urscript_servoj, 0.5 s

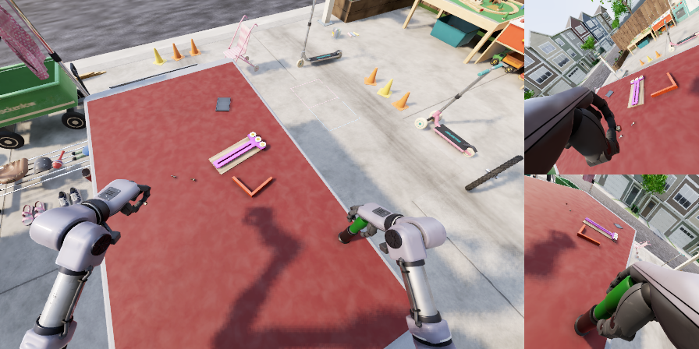R joints 1 25 110 39 -74 -16, 473 -327 906, -2 4 -100, 90 44 0, 43, tips 15 16 124, 23 75 125, 5 74 125, -11 40 66, -27 38 59. L joints 0 38 122 38 -64 -1, 510 360 1028, 26 0 -97, -91 34 -24, 0, tips 16 -39 108, 21 -51 110, 5 -45 63, -12 -42 56, -28 -41 51. Torso joints 528. Base. Head 0 58. Camera 229 0 1627, 53 0 -85, 0 -100 0
servoj([0.0165, 0.4340, 1.9157, 0.6853, -1.2902, -0.2869]) # right
rq_move(141) # right
set_thumb([0.015, 0.016, 0.124]) # right
set_index([0.023, 0.075, 0.125]) # right
set_middle([0.005, 0.074, 0.125]) # right
set_ring([-0.011, 0.040, 0.066]) # right
set_little([-0.027, 0.038, 0.059]) # right
servoj([0.0066, 0.6586, 2.1217, 0.6577, -1.1151, -0.0192]) # left
rq_move(255) # left
set_thumb([0.016, -0.039, 0.108]) # left
set_index([0.021, -0.051, 0.110]) # left
set_middle([0.005, -0.045, 0.063]) # left
set_ring([-0.012, -0.042, 0.056]) # left
set_little([-0.028, -0.041, 0.051]) # left
set_torso([0.528])
set_base([0.000, 0.000, 0.0000])
set_head([-0.0014, 1.0121])

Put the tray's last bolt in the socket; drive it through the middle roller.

servoj([0.0165, 0.4334, 1.9153, 0.6850, -1.2910, -0.2878]) # right
rq_move(186) # right
set_thumb([0.015, 0.025, 0.125]) # right
set_index([0.023, 0.065, 0.125]) # right
set_middle([0.005, 0.064, 0.125]) # right
servoj([0.0062, 0.6596, 2.1221, 0.6581, -1.1149, -0.0185]) # left
rq_move(254) # left
set_thumb([0.018, -0.047, 0.104]) # left
set_index([0.020, -0.041, 0.102]) # left
set_ring([-0.012, -0.043, 0.057]) # left
set_head([0.0013, 1.0125])
